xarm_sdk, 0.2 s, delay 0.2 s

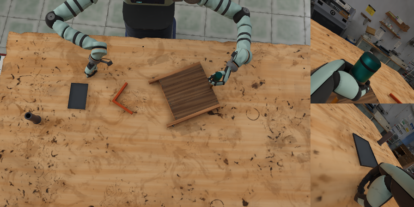R 545 -291 1, 0 0 -100, 69 -73 0, 0, tips 15 34 90, 16 45 91, 6 36 58. L 604 337 168, 13 -97 -18, -97 -16 16, 0, tips 12 -35 102, 20 -42 103, 4 -37 100. Base. Camera 1075 80 1466, -25 -1 -97, -5 100 1
right.set_servo_cartesian([545.4, -290.7, 0.8, -180.0, 0.0, 43.4])
right.set_gripper_position(0)
right.move_thumb(14.9, 33.8, 90.0)
right.move_index(15.8, 44.7, 91.2)
right.move_middle(5.8, 36.2, 58.1)
left.set_servo_cartesian([604.3, 337.2, 168.2, 139.0, -76.1, -40.5])
left.set_gripper_position(0)
left.move_thumb(12.1, -35.0, 101.9)
left.move_index(19.8, -42.4, 102.9)
left.move_middle(4.5, -37.3, 100.2)
base.move(0.0, 0.0, 0.0)

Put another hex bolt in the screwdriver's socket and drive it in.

right.set_servo_cartesian([545.8, -291.0, -3.3, -179.8, 0.0, 43.4])
right.move_thumb(14.9, 32.4, 89.9)
right.move_index(15.8, 45.7, 91.1)
right.move_middle(5.8, 36.4, 58.6)
left.set_servo_cartesian([605.5, 337.5, 163.0, 136.1, -76.0, -37.7])
left.set_gripper_position(5)
left.move_thumb(7.0, -52.0, 94.1)
left.move_index(17.2, -34.5, 100.3)
left.move_middle(3.4, -25.8, 91.0)
base.move(0.0, -0.1, 0.0)
